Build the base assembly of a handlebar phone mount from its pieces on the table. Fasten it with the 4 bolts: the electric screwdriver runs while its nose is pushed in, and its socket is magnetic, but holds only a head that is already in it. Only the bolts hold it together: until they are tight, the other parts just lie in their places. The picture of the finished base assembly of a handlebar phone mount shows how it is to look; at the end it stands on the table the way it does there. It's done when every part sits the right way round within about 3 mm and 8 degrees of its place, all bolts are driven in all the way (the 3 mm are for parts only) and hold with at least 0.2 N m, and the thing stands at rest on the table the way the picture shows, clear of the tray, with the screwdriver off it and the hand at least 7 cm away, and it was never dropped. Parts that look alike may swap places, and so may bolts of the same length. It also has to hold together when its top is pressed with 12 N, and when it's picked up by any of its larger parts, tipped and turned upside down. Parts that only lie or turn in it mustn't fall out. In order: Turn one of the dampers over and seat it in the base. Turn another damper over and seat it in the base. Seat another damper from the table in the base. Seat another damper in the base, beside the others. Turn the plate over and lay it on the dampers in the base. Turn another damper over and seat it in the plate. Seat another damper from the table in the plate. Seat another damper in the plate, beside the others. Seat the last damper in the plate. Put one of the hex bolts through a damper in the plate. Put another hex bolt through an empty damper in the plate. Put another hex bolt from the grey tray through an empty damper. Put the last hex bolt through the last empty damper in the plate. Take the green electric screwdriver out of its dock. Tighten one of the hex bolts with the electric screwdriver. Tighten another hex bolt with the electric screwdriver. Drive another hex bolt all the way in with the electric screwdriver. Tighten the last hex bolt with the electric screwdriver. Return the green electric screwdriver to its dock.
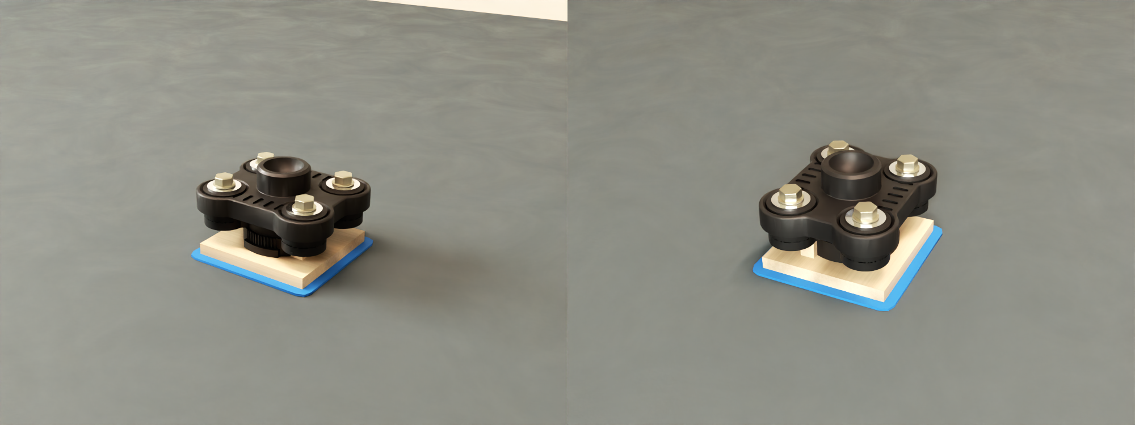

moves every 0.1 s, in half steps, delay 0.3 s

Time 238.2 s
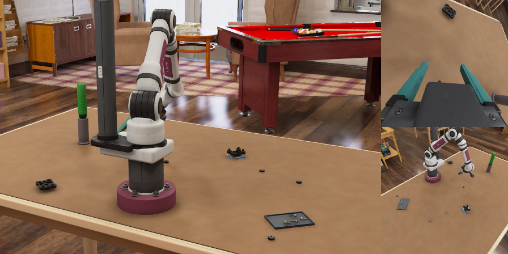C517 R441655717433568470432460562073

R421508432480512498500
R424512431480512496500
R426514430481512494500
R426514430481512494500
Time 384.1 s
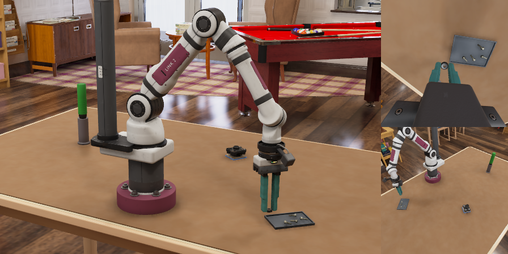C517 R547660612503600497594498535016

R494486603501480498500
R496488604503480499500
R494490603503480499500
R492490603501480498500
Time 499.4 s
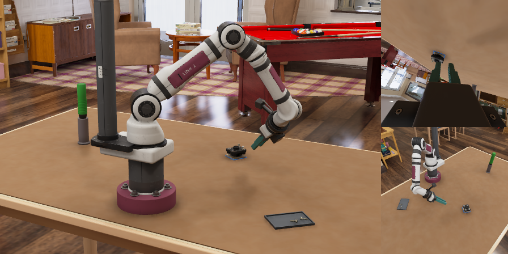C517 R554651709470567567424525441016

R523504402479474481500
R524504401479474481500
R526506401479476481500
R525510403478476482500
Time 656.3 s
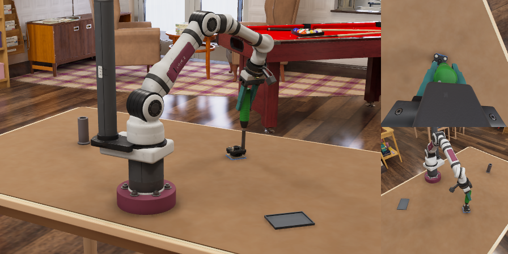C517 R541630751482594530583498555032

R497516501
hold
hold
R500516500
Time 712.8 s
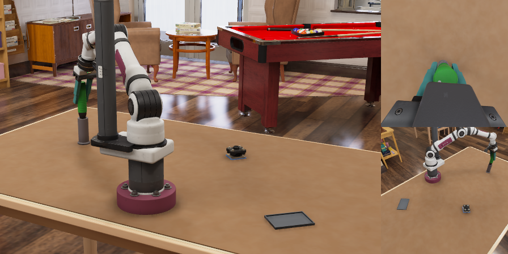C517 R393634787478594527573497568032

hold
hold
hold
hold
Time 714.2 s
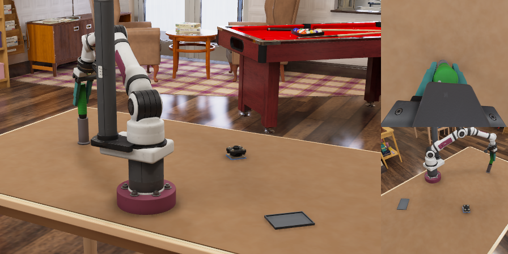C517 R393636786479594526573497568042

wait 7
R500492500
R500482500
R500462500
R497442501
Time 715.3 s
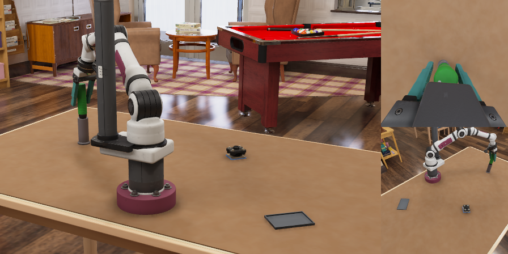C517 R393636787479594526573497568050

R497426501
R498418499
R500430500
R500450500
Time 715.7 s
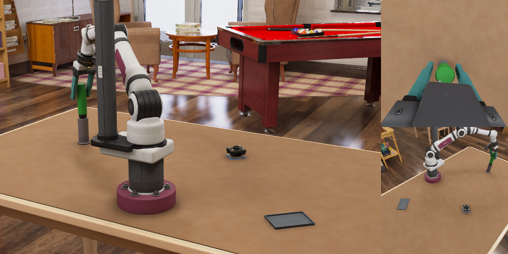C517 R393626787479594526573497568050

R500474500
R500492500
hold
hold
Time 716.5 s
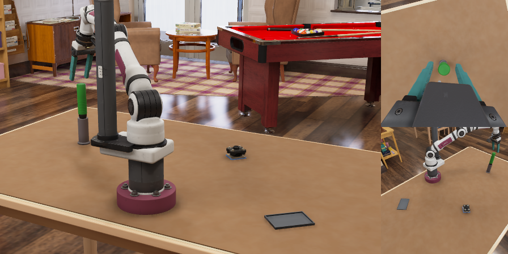C517 R393612787479594526573497568050

hold
hold
hold
hold
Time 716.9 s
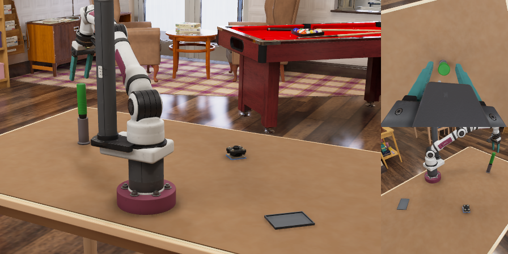C517 R393612787479594526573497568050

done
